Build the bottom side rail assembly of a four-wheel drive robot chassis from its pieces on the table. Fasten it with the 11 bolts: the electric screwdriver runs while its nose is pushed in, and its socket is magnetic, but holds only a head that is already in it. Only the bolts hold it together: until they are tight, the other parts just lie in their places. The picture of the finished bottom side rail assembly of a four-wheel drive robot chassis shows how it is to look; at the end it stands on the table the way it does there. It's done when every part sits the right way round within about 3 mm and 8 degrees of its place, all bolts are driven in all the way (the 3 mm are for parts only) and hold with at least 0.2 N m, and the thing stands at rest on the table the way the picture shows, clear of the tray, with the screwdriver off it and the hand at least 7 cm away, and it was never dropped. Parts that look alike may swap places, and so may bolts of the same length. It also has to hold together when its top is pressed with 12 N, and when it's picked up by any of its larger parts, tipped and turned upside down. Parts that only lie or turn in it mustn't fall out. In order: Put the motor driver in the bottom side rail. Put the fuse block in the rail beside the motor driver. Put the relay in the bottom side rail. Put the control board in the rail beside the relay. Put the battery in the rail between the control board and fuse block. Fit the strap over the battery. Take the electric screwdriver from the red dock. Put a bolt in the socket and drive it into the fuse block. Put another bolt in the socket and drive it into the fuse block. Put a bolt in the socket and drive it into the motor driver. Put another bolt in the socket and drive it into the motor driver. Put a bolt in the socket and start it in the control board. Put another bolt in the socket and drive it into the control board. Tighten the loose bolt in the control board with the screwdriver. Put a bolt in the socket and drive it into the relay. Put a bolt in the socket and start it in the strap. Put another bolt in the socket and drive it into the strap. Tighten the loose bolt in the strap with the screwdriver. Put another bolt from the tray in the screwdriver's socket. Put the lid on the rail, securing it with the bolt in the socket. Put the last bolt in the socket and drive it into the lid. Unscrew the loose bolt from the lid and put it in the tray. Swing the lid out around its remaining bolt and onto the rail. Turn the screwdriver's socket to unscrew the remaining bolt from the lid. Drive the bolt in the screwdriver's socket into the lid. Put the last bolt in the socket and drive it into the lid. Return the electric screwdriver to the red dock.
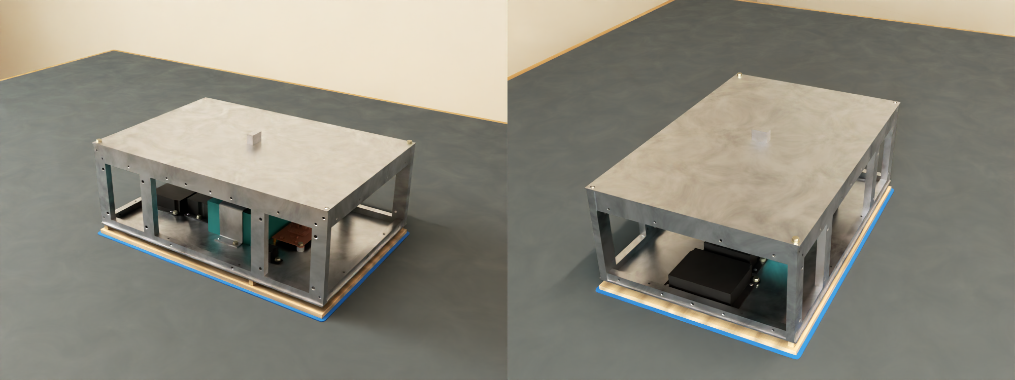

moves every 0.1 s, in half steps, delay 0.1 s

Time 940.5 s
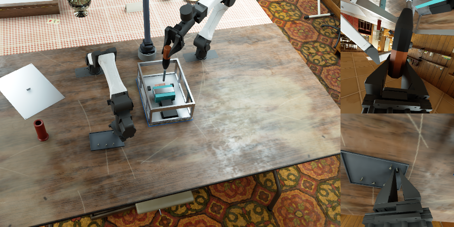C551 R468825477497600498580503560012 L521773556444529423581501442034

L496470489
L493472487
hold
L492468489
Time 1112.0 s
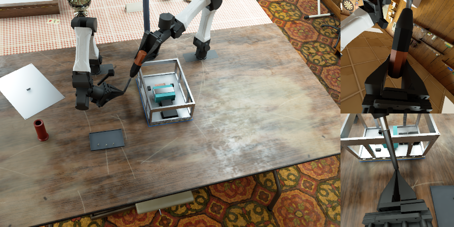C551 R471800517578559521534489407002 L490758527450490414584520450034

R499504502500500500500
hold
R498500499 L501444503
R494500499 L501438507486500515500
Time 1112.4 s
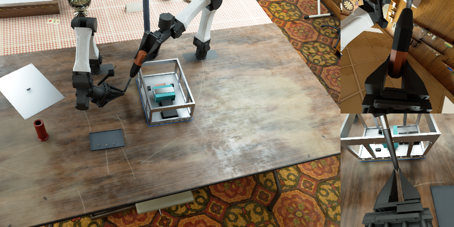C551 R471801517578559521534489406011 L490758527450490414584520450034

R490500497499498502500 L503432513486502511500
R486502493495494502500 L506422519487502504500
R483504489490488502500 L512414524487504498500
R483508485483482503500 L519406525489506495500
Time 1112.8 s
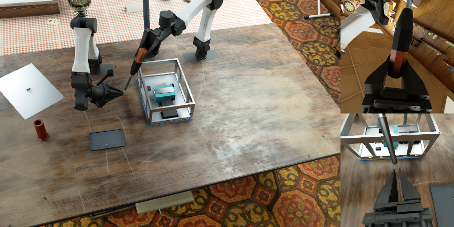C551 R469801517578559522535488407011 L490755529450491414584517449034

R484510483478478504500 L526406520491506491500
R486514484475474505500 L530416511495508488500
R488516485473472504500 L537432498499508488500
R487516482473470504500 L538456492504508488500
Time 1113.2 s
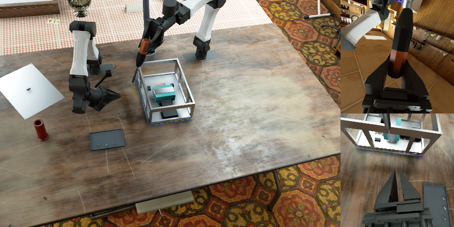C551 R466802513573564523547477415011 L495746533445500417583507445034

R488516480472470506500 L535478488508506488500
R488516478472468506500 L525504486507502490500
R489518477473468504500 L513526482506500492500
R488518476473468504500 L503546481503498495500
